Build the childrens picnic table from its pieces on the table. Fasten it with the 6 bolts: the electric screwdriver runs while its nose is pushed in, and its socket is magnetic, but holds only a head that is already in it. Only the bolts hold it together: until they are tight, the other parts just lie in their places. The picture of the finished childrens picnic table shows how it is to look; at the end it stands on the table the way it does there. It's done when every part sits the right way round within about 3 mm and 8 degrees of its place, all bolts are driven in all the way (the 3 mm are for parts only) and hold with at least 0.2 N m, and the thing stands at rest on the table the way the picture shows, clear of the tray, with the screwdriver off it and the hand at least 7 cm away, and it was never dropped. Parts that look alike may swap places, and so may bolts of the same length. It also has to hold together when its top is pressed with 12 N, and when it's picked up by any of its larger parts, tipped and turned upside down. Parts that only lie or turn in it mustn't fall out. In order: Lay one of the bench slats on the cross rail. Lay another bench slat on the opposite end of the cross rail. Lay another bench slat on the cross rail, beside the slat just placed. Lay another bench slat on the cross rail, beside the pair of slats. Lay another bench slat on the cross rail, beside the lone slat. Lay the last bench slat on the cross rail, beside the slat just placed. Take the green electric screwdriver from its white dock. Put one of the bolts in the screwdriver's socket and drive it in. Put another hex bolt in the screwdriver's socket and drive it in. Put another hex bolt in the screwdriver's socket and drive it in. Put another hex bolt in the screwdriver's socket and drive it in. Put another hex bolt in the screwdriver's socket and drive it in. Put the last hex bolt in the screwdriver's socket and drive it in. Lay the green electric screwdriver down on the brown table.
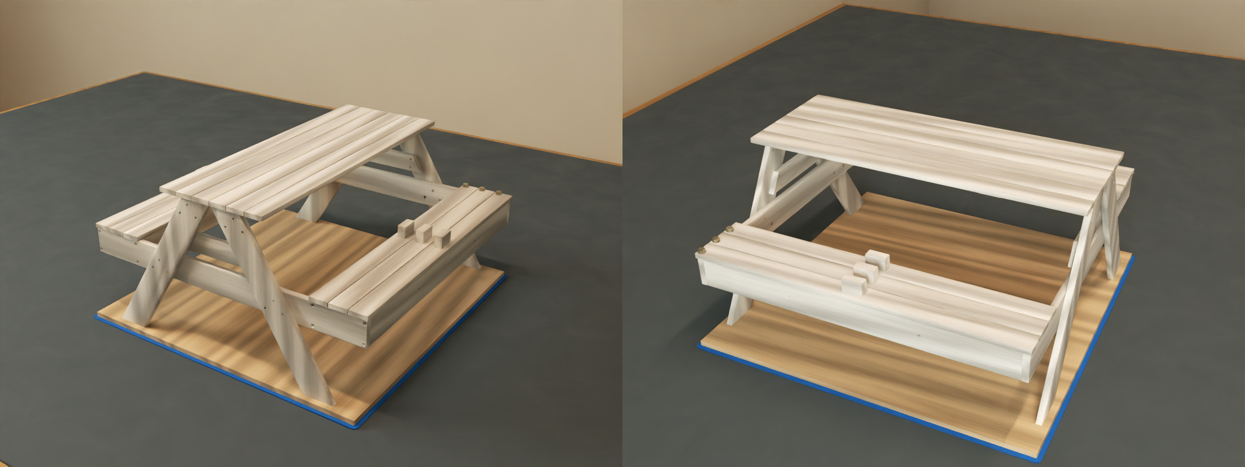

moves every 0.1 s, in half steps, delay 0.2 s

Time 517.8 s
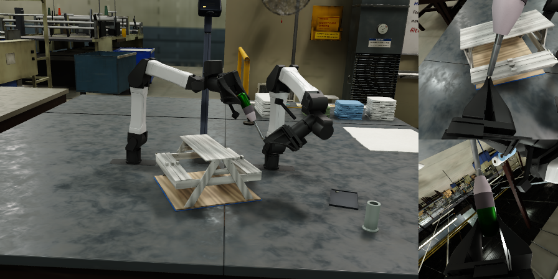C516 R536565612553497415579467551035 L554600606420556479495530595002

L488490502499502504500
hold
R506446507
hold
hold
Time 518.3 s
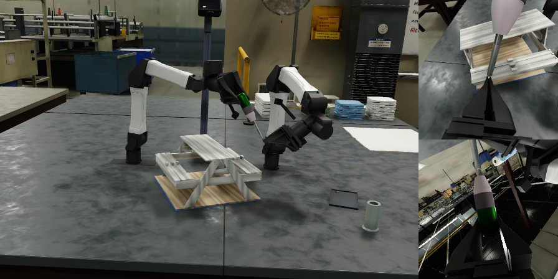C516 R535565612553497415580467551035 L553600605420556479496531595002

hold
hold
hold
hold
hold
hold
hold
hold
hold
hold
R506446507
L490488502499502504500
R506446507
L490490500
L488490500
L488490500497504505500
R506446507496496478500 L490490502
L490490502499502504500
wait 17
R505446505496496478500 L490488500
L490488500497502505500
L490490500
R506446507496496478500 L488490500499504504500
hold
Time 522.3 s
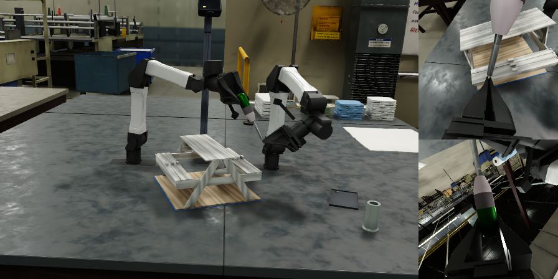C516 R535565612552497415580468551035 L553600605420556479497532595002

L488490502499502504500
hold
hold
hold
L490488502
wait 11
L490490502
R501438504495498476500 L496496499498502500500
R496428503493500475500 L504504497499500496500
R495426505 L507510494498500492500
R495426503 L509512494496500491500
R496426503492498473500 L509512492496500491500
R497426505 L507512493496500491500
